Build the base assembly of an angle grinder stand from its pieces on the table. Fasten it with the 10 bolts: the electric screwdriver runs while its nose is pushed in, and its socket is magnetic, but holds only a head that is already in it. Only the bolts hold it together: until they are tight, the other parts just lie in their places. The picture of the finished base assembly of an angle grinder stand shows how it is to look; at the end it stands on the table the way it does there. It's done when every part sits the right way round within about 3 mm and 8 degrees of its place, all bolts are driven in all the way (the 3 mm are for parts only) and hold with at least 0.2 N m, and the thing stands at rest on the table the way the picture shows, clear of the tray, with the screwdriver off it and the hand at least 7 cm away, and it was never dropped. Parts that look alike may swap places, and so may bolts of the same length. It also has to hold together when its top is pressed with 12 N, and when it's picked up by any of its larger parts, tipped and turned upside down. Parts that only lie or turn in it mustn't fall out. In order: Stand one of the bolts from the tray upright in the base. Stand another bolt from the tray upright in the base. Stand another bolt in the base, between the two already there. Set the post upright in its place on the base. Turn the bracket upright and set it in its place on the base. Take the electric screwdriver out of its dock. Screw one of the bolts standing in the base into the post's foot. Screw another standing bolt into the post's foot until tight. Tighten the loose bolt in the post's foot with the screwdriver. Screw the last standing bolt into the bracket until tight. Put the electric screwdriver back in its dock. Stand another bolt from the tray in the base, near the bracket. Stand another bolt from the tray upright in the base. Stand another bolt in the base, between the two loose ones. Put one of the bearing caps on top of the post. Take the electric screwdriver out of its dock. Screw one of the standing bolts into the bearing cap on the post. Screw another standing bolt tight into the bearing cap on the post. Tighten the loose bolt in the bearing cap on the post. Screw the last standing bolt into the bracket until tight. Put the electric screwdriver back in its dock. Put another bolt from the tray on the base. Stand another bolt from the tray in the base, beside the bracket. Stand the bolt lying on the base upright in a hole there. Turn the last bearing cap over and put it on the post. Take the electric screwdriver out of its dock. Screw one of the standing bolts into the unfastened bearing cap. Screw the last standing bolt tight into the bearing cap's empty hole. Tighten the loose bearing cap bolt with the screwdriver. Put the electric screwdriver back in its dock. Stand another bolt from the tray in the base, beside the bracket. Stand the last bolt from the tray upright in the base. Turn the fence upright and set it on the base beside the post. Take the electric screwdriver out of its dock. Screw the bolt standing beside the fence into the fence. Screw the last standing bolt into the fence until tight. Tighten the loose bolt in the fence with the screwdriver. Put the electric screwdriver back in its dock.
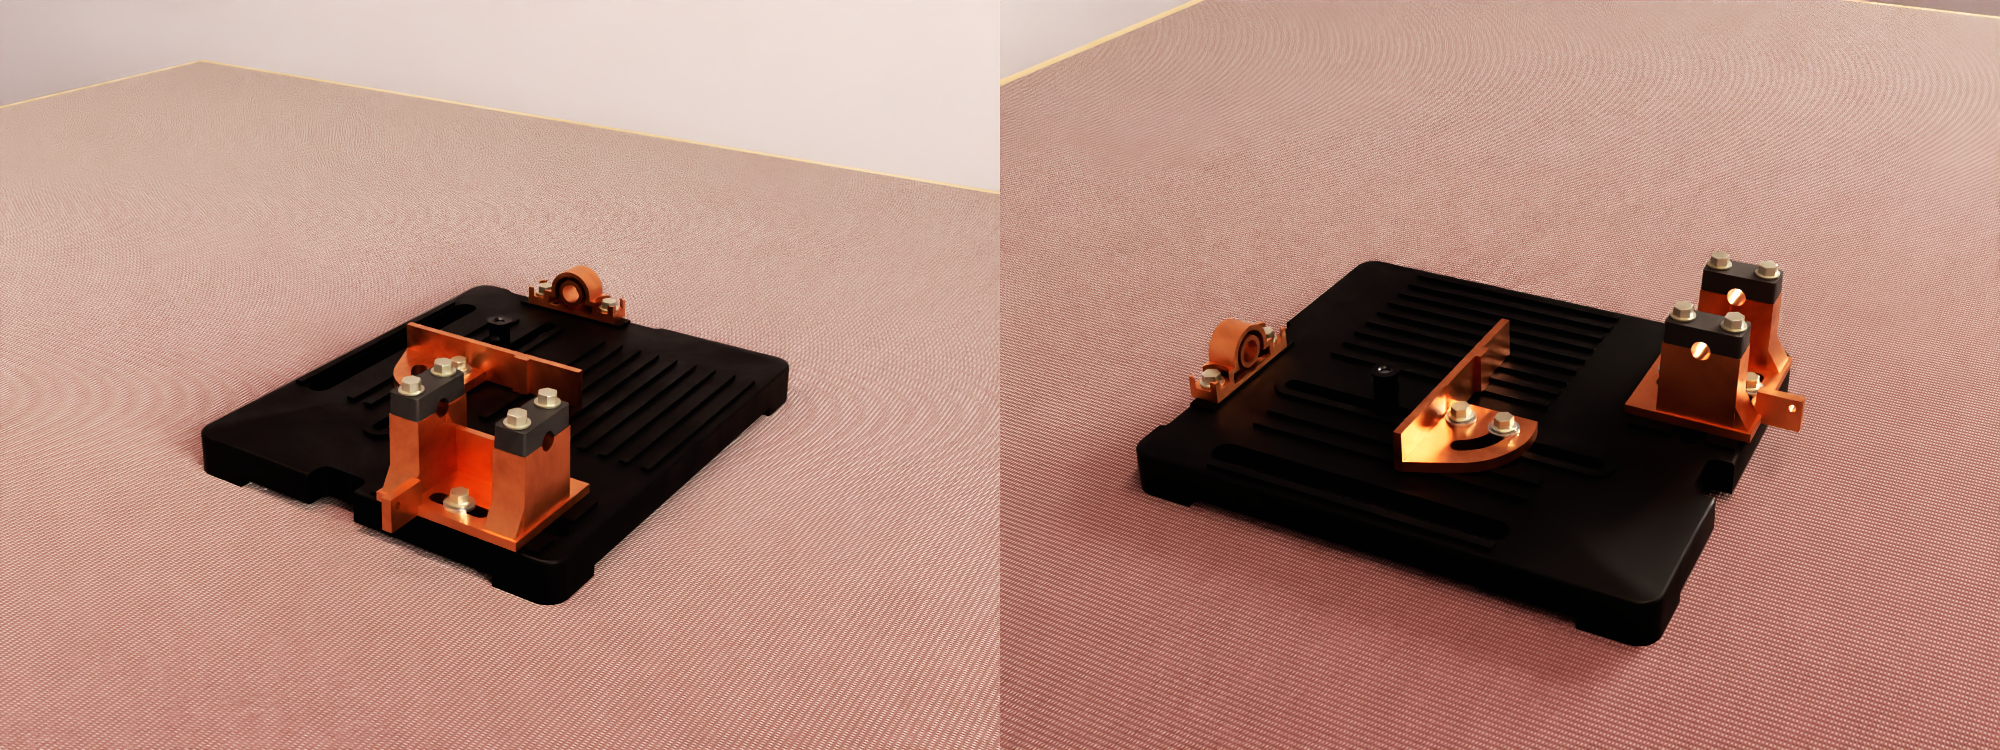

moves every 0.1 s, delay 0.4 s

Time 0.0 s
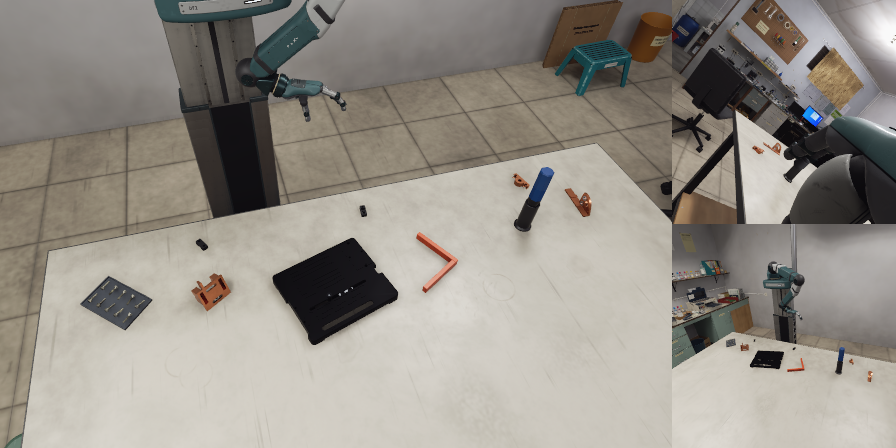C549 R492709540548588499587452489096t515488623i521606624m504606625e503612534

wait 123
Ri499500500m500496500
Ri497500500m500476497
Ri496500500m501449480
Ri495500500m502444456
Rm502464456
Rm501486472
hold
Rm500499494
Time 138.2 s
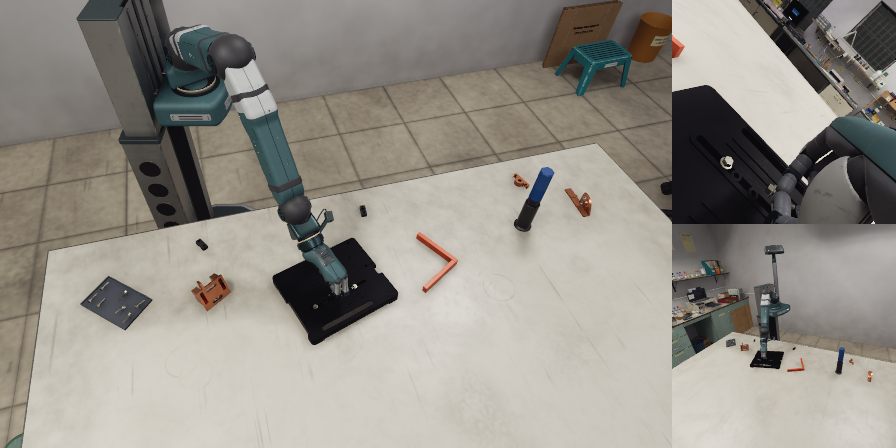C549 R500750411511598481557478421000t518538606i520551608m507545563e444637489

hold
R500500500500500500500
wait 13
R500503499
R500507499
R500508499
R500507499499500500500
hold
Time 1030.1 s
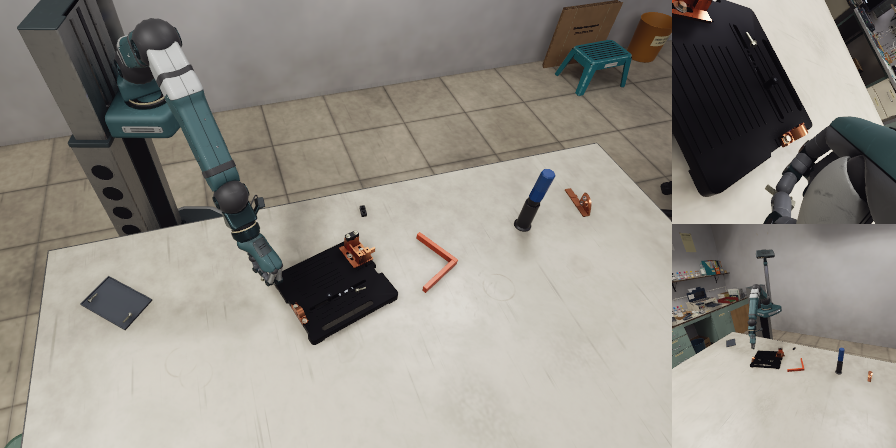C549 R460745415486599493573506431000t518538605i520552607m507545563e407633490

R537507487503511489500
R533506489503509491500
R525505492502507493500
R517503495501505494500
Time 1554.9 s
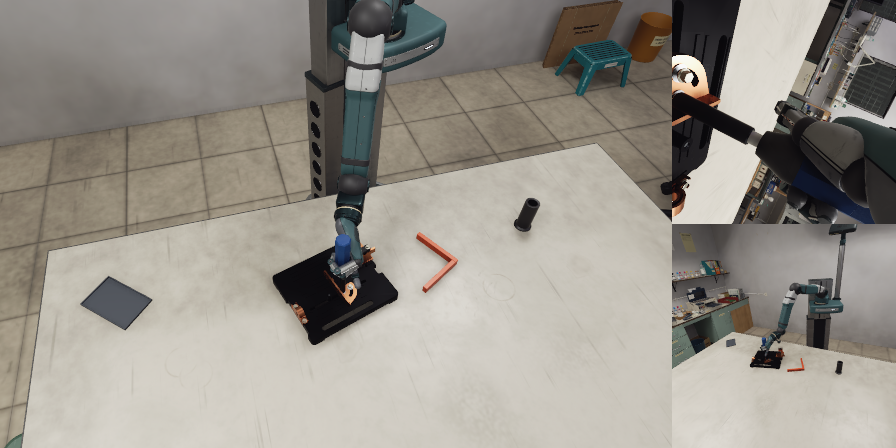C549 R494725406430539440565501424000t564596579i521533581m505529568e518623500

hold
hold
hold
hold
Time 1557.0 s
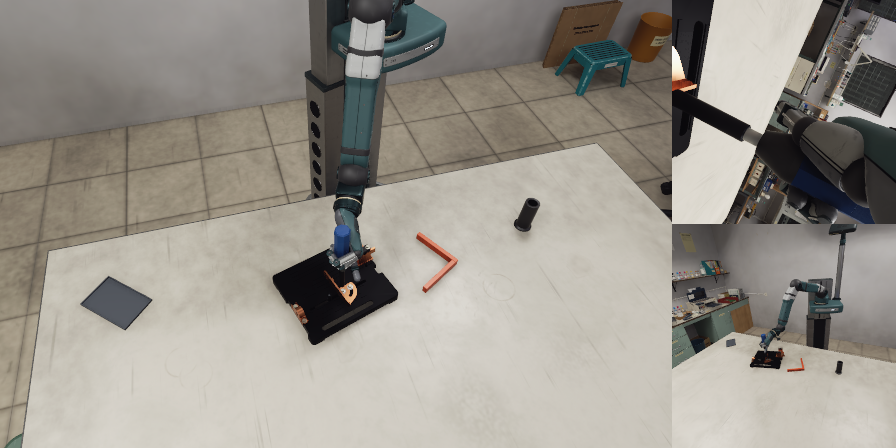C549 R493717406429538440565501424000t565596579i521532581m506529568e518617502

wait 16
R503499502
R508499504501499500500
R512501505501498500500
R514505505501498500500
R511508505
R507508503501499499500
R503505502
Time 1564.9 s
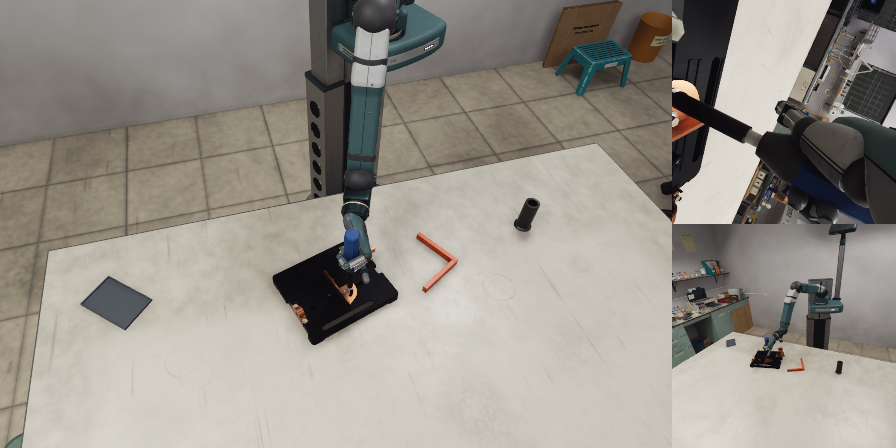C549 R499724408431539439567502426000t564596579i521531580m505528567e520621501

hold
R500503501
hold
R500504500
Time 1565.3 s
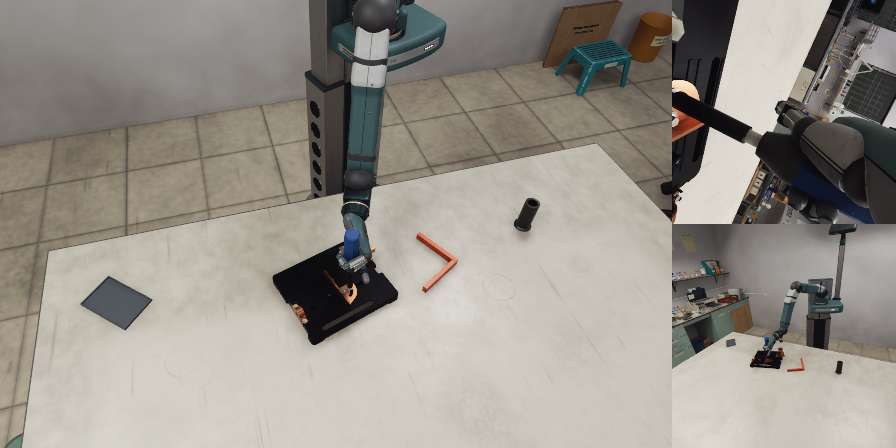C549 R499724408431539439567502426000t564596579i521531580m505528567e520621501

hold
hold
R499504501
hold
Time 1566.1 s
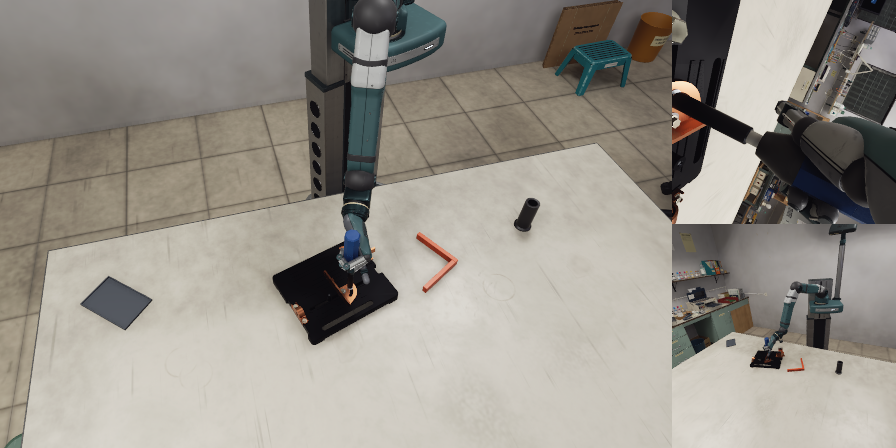C549 R499724408431539439567502426000t564596579i521531580m505528567e520621501

R499504501
hold
hold
R499503500
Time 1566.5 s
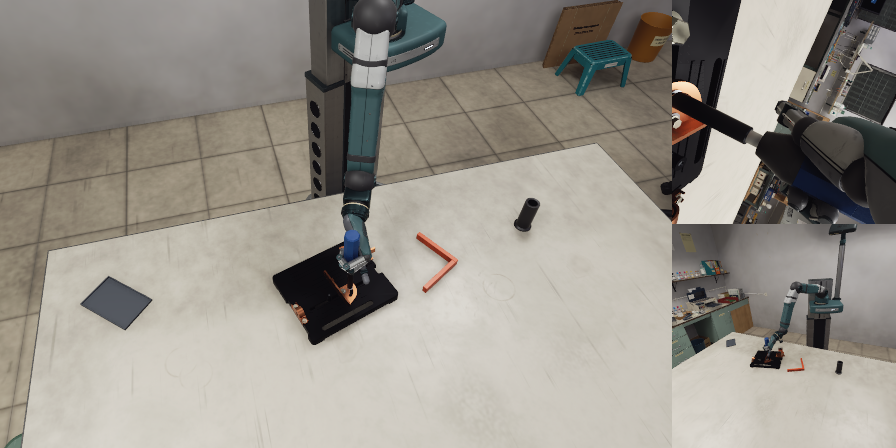C549 R499725408431539439567502426000t564596579i521531580m505528567e520621501

hold
R498504501
R499504501
R499504501
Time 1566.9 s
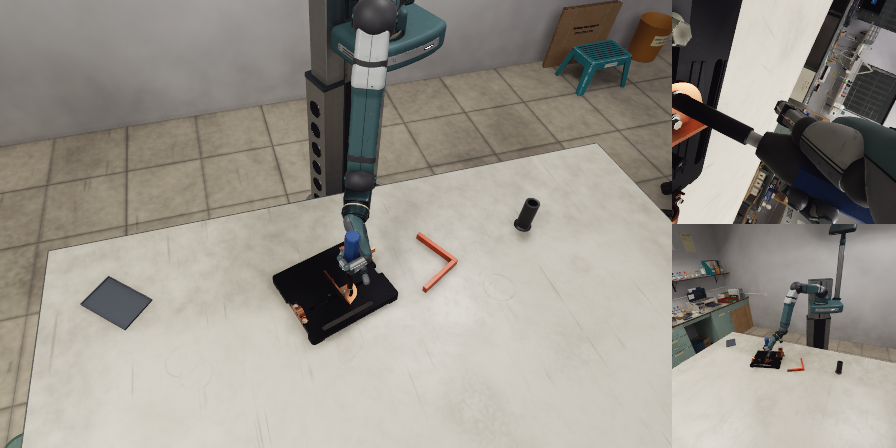C549 R499725408431539439567502426000t564596579i521531580m505528567e521622500

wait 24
R499502501
R499500501
R499497501
R499494501
R500488501
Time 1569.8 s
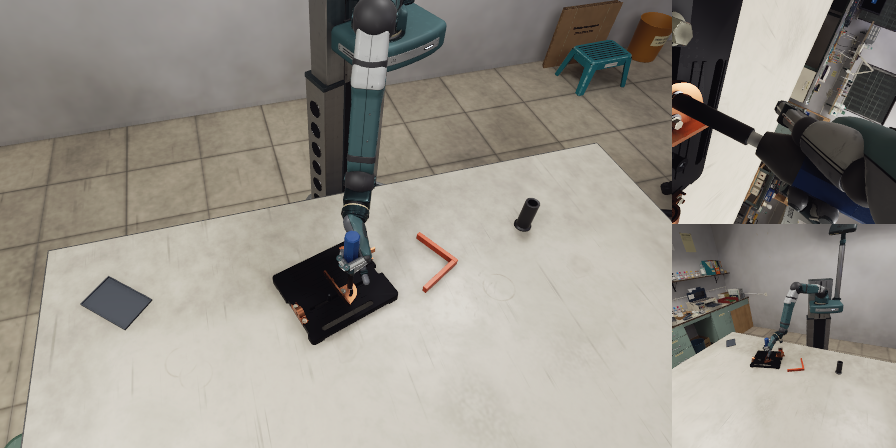C549 R499725408431539439567502426000t564596579i521531580m505528567e520622500

R500481501
R500481501
R500487501
R500492500
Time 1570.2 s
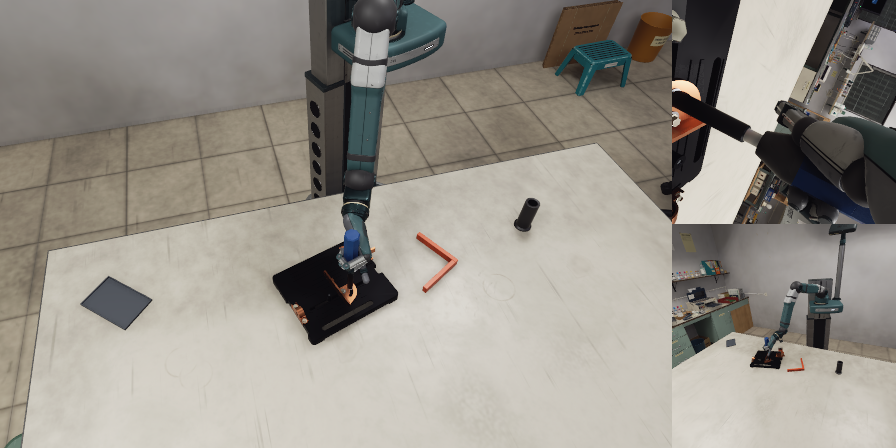C549 R499723408431539439567502426000t564596579i521531579m506528567e520620501

hold
hold
hold
hold
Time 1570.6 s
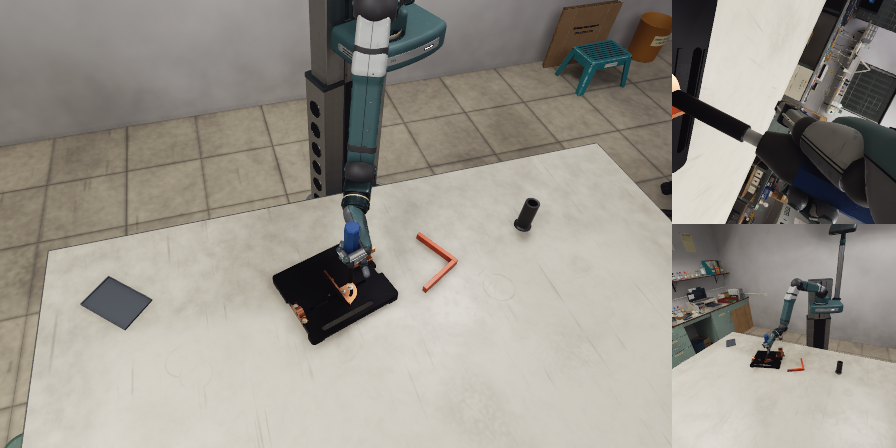C549 R499717408431539439567502426000t564596579i521531579m506528567e521615503

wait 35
R501496500
R501492500
R501483500
R501473500
R506470500500499500500
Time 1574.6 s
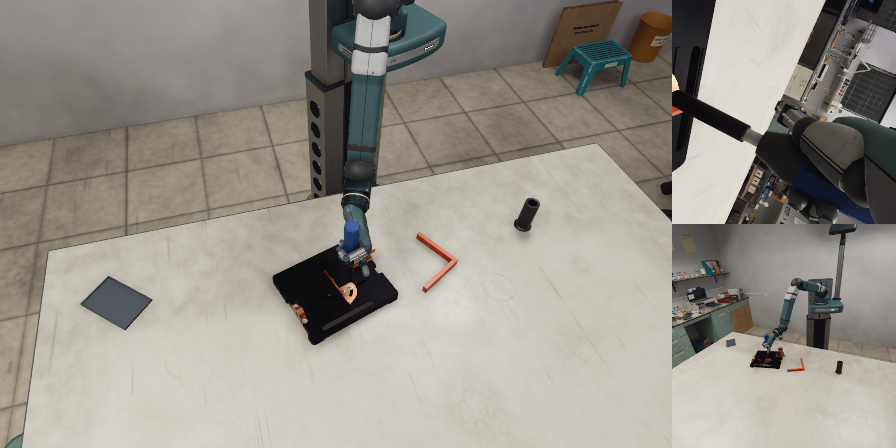C549 R498717408431538439567502426000t564596579i521531579m506528567e521614503

R516475500501497500500
R529484500501495500500
R540492500500494499500
R548497501500492499500
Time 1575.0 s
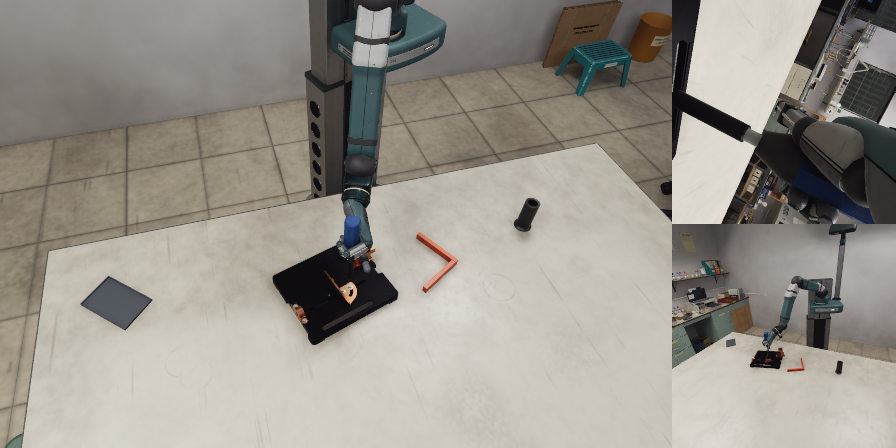C549 R499709408431538438567502426000t564596579i521531579m506528567e522607506

R551499502500492500500
R552499503500491500500
R552500505501491499500
R551500508501491499500
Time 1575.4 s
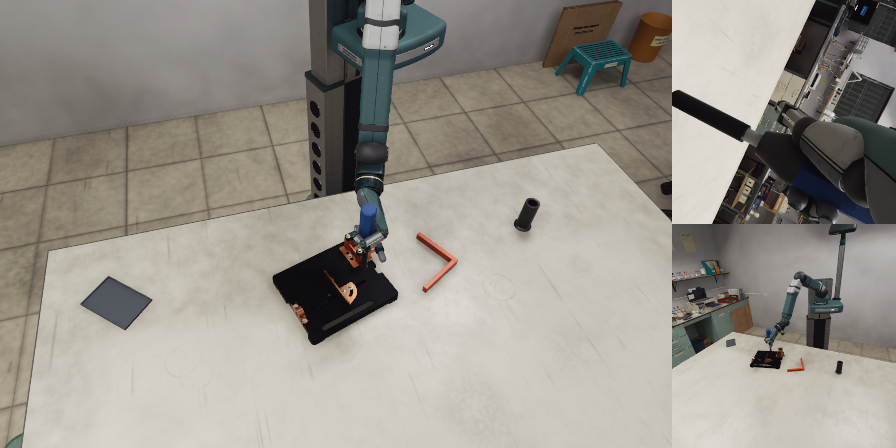C549 R512704408436538434572502431000t564596579i521531579m506528567e528603507

R551499509500491500500
R551498510500491500500
R551499511501491499500
R550500513501491499500
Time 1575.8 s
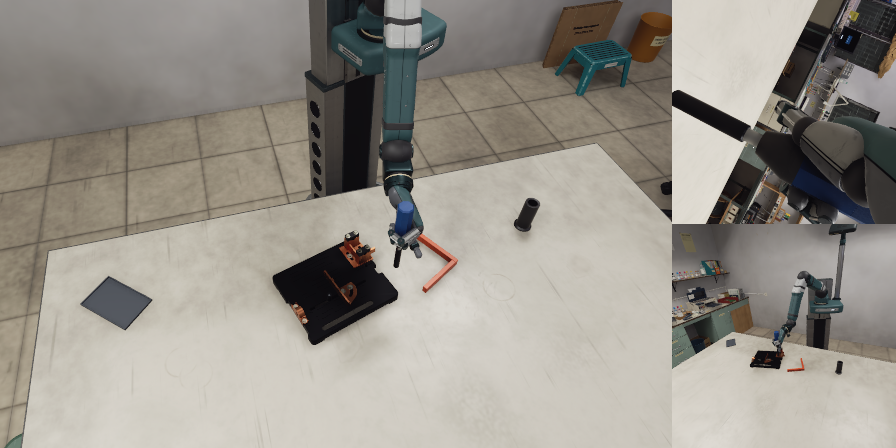C549 R533704409444538426580502440000t564596579i521531579m506528567e537602508

R549500514500491499500
R548500515500491500500
R548500517501491500500
R548499518501491499500
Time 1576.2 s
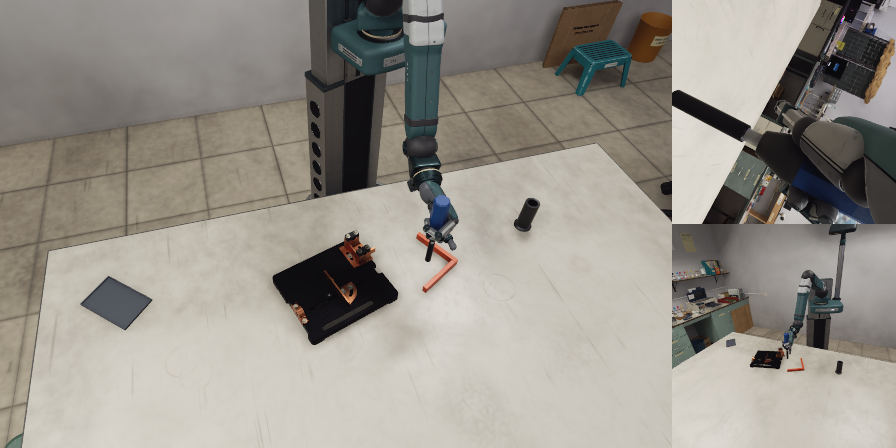C549 R553703413454538420587502451000t564596579i521531579m506528567e546601509

R548499519501491499500
R547500521500491499500
R546500523500491500500
R544499524501491500500
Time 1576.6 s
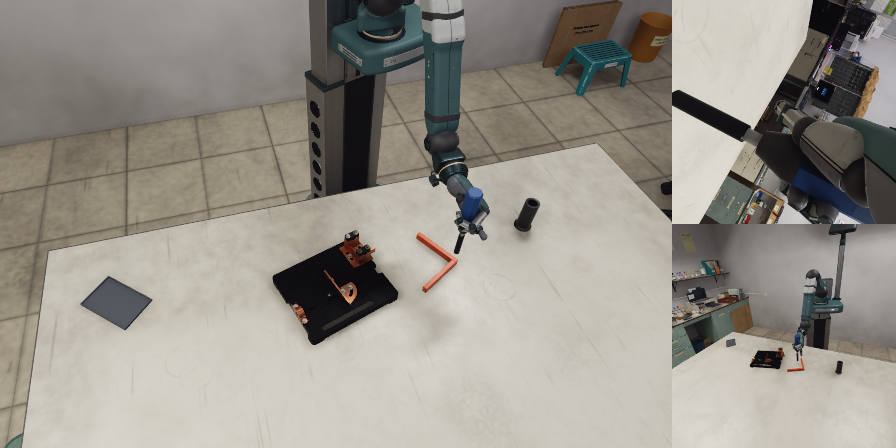C549 R572704419464538415592502461000t564596579i521531579m506528567e554600512

R543498525501491500500
R541498527501491499500
R541499528500491499500
R540500529500491500500
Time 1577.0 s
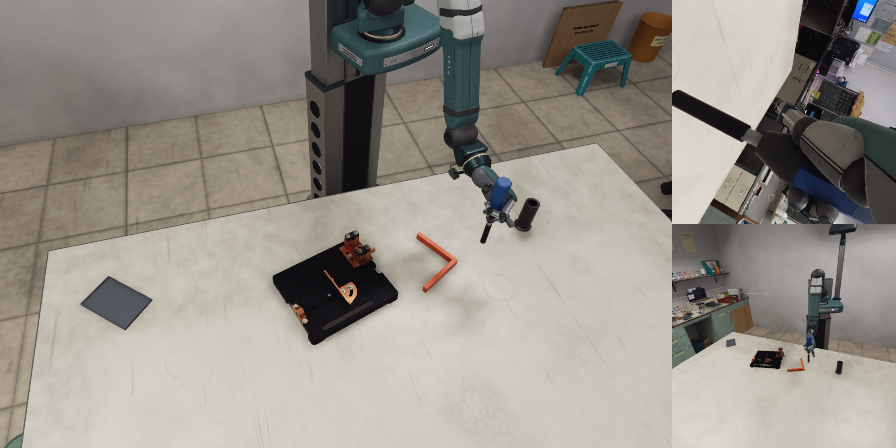C549 R594704428476538411597502474000t564596579i521531579m505528567e563600515

R539500530501491500500
R538499531501491500500
R537500532501491500500
R535500532501491500500
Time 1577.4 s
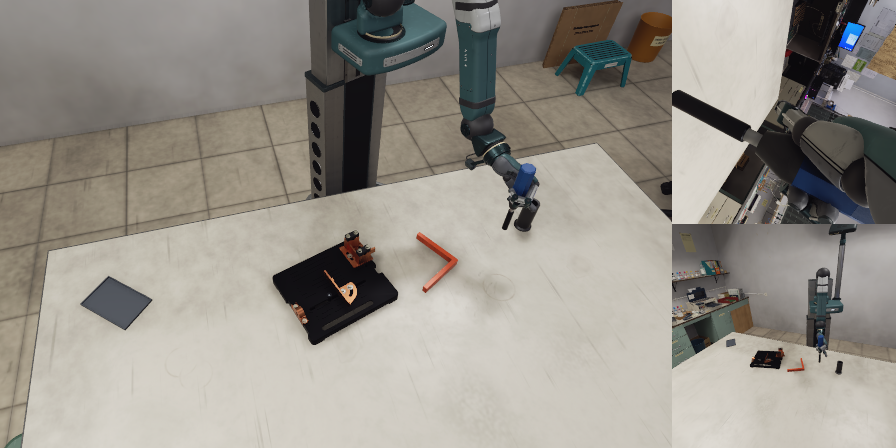C549 R608704437485538409599502485000t564596579i521531579m505528567e570599520

R533499532501492499500
R527499527500493499500
R519499520500495500500
R511500512501497500500
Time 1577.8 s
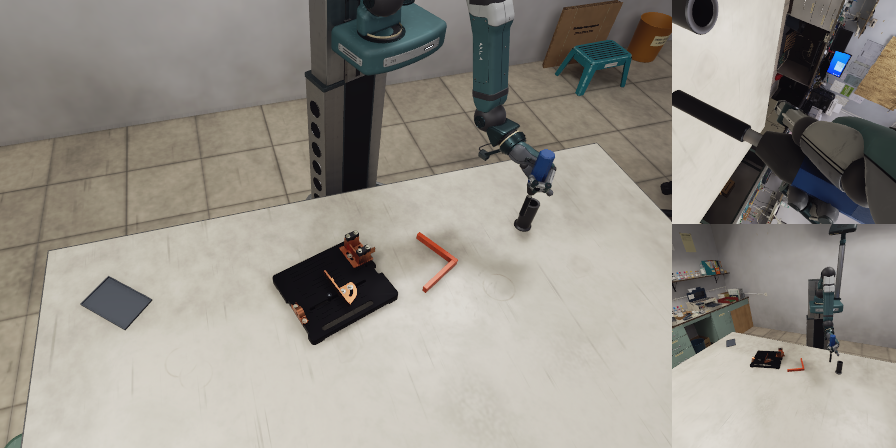C549 R623704450496538408600502497000t564596579i521531579m505528567e577598525

R505499507
R502499503
hold
hold
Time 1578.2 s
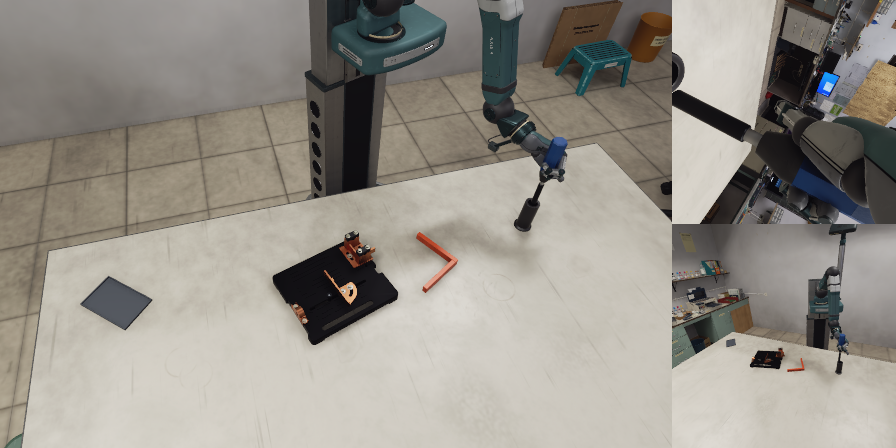C549 R633704459504537407600502505000t564596579i521531579m505528567e581598529

hold
hold
hold
hold
hold
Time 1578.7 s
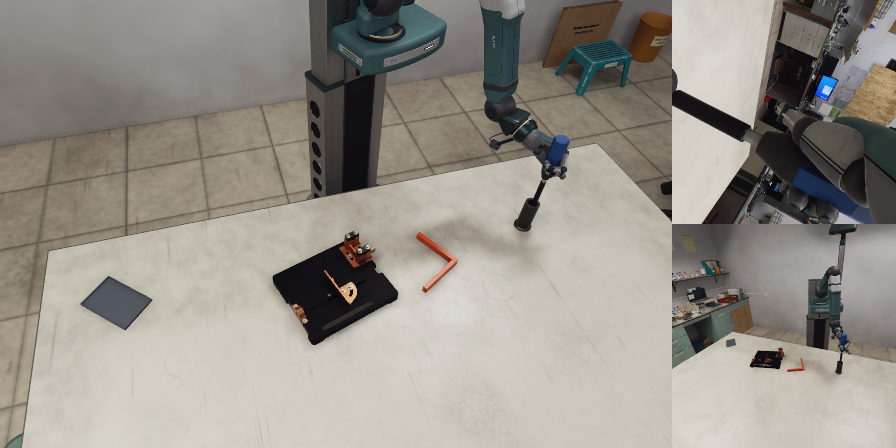C549 R634704460505538408600502506000t564596579i521531579m505528567e581597529

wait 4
R500500501
R499503501
R499507501
R500514501
R500521501
R500525501501500500500
R500524501
R500520501
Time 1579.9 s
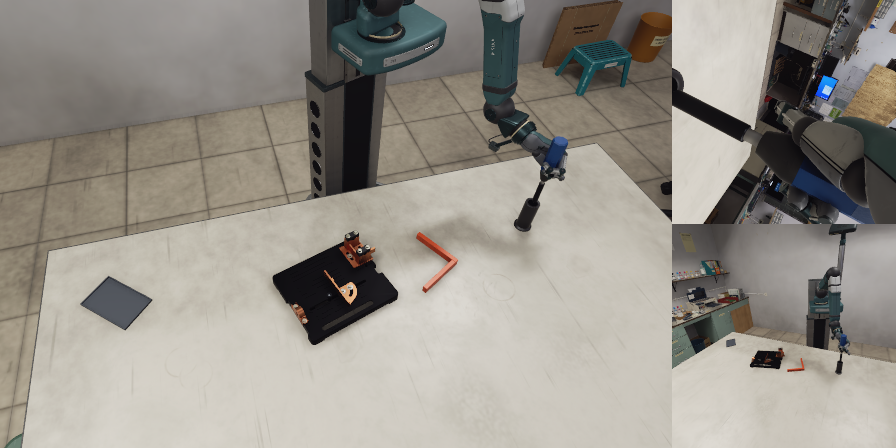C549 R634708460505538408600502506000t564596579i521531579m505528567e582600528

R500514501
R500507501
hold
R501499501
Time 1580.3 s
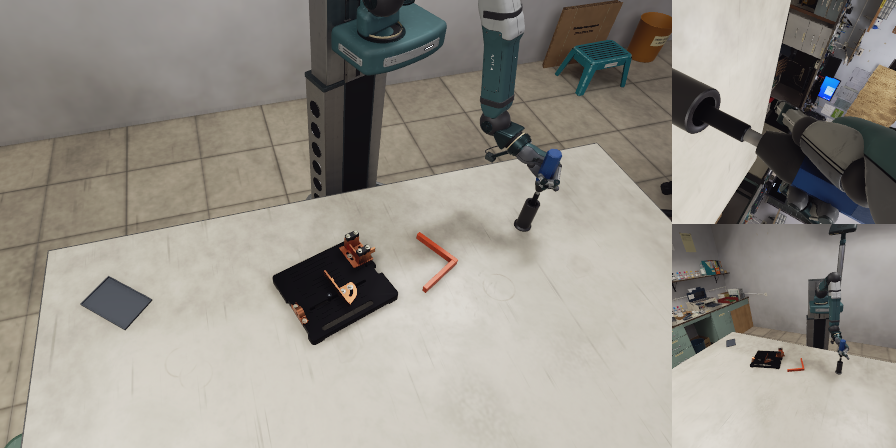C549 R634717460505538408600502506000t564596579i521531579m505528567e585608525

hold
hold
R500499501
hold
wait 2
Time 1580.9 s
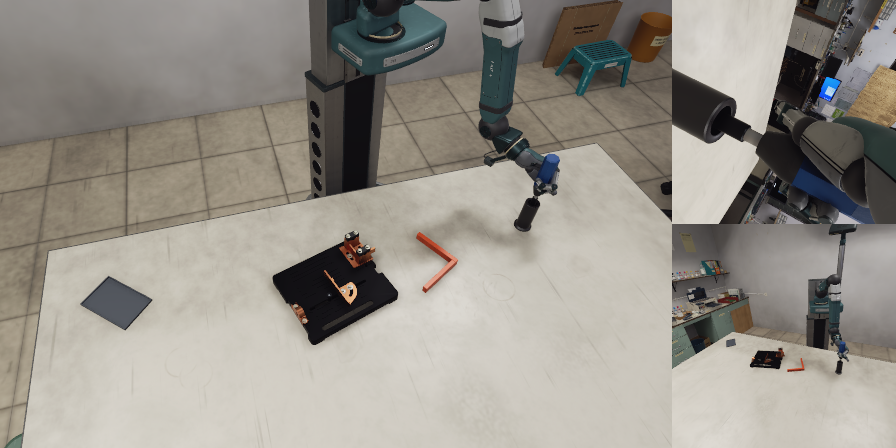C549 R634719460505538408600502506000t564596579i521531579m505528567e586610524

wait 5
R500502501
R500506501
R500512501
R500517500501500500500
R500517501
R500514501
R500509502
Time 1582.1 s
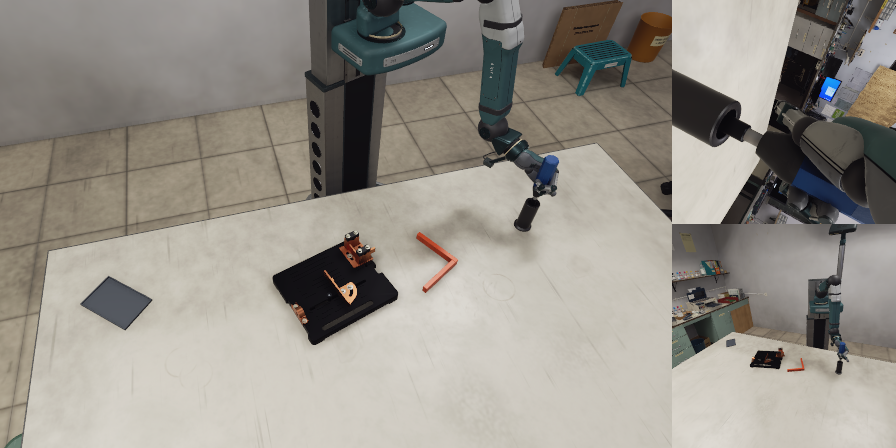C549 R634722460505538408600502506000t564596579i521531579m505528567e586612523

R500505501
hold
hold
hold
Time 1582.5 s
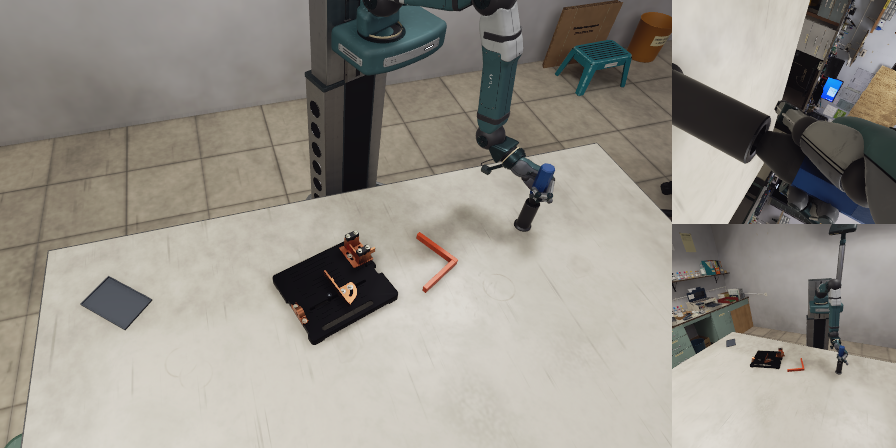C549 R634728460505539408600502506000t564596579i521531579m505528567e587618522

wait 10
R500501501
R500502501
R500502500
R500501500
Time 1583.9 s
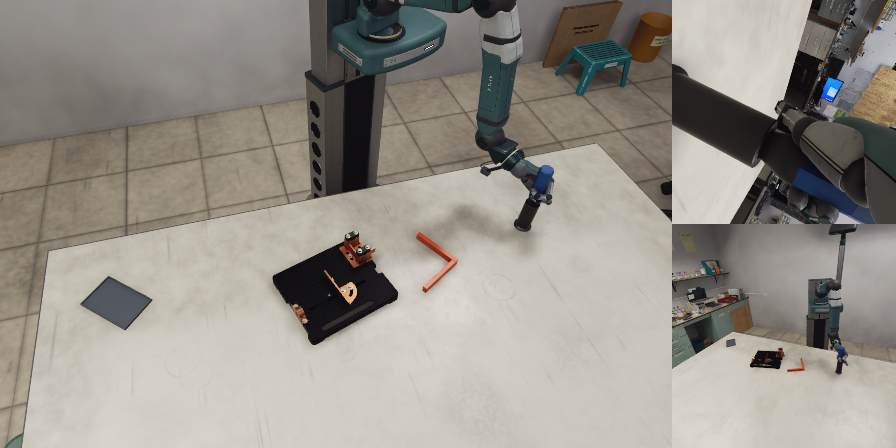C549 R634729460505539408600502506000t564596579i521531579m505528567e588618522

hold
R500500501
hold
R500500501
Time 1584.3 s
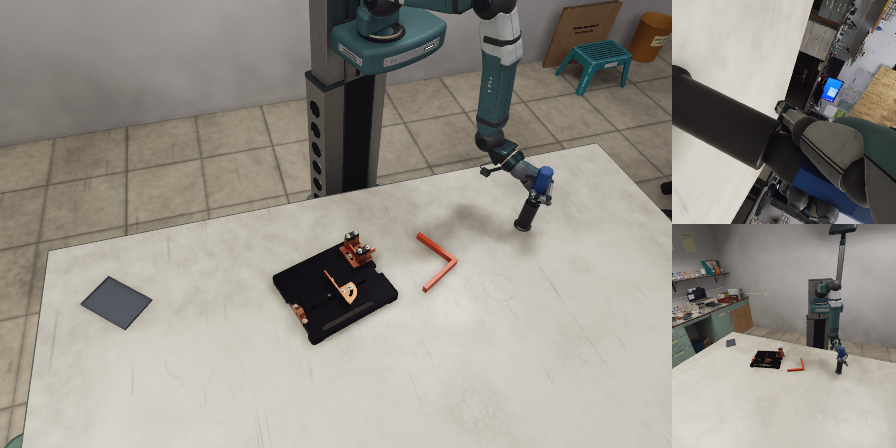C549 R634730460505538408600502506000t564596579i521531579m505528567e588619521

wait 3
R500500501i500499491m500502491
Ri500504499m500506501
Ri501522516m500519526
Ri502542524m499546541
Ri502544520m499552537
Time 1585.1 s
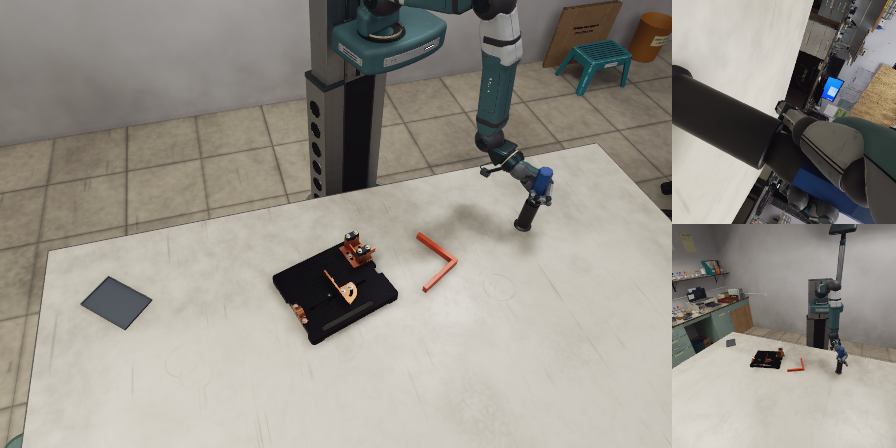C549 R633730460504539408600502505000t564597578i521531579m505528567e588619521

R502501500i502533510m499538520
Rt501499501i501515502m500516505
Rt501499501i500504500m500506500
hold
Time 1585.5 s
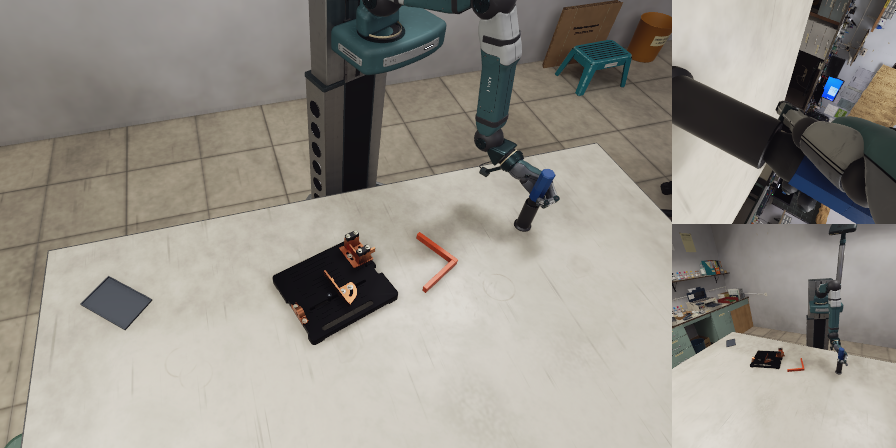C549 R633730460504539408600502505000t563596579i522566603m504565606e588619521

Rt501499501
Rt501499501
hold
hold
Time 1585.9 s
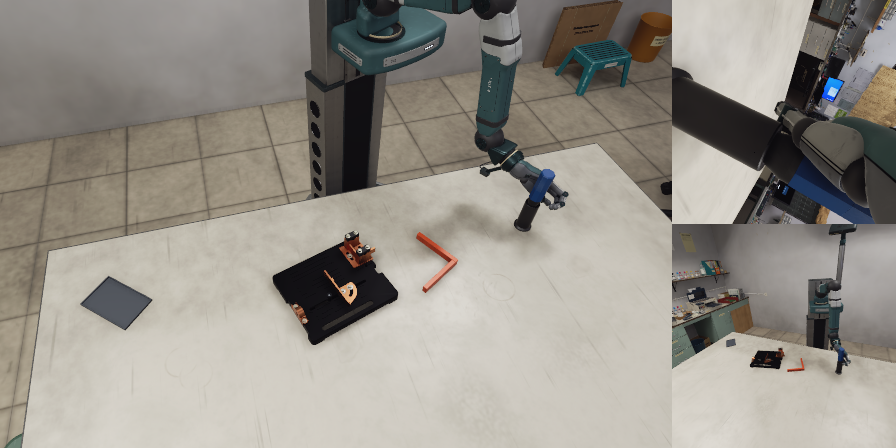C549 R633730460504539408600502506000t564596579i523581605m504583611e588619521

hold
hold
hold
R501500501
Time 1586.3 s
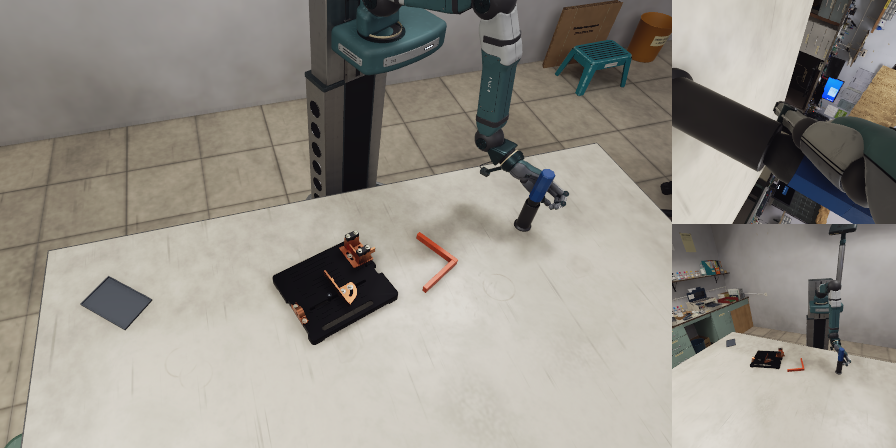C549 R634730460504539408600502506000t565595580i523581605m504584611e588619521

R505500509499498500500t500500501
R509500519499496500500
R514499530500494500500t499500500
R517498537500493500500t499501499
R519499541500492500500
R519501539500492500500
R517501532500493500500
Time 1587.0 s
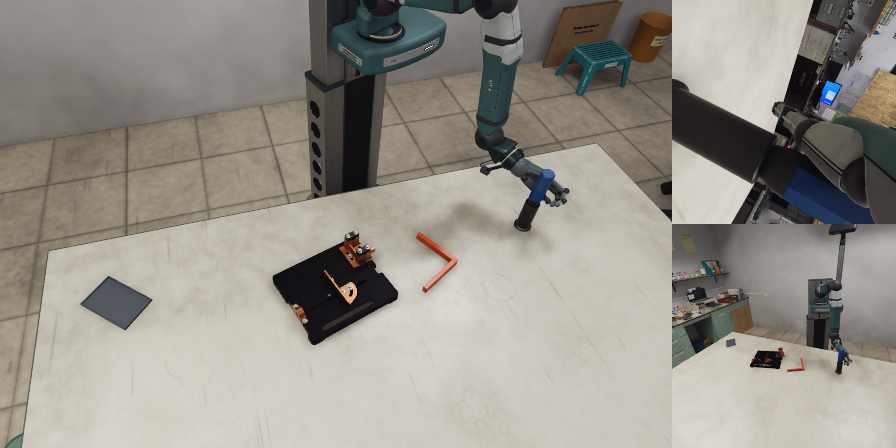C549 R636730466508538408600502509000t565595581i523581605m504584611e591619524

R512501523500495500500
R507500512
hold
hold
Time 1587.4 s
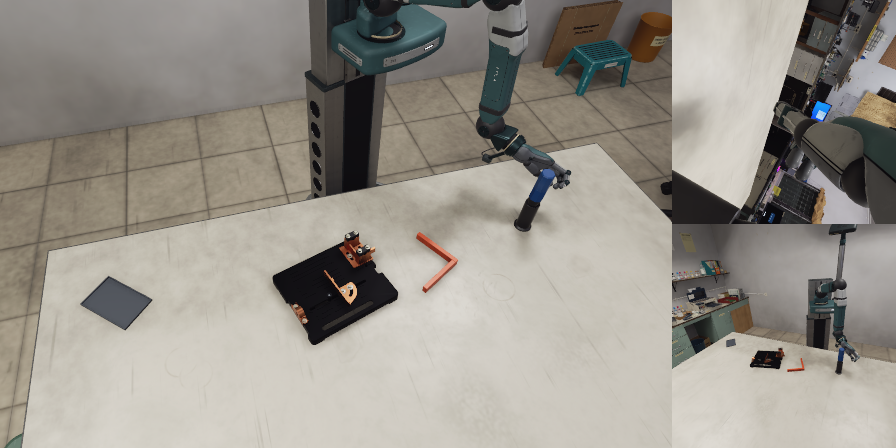C549 R644729481518539410598502520000t565596580i523581605m504584611e596618531

hold
hold
hold
hold
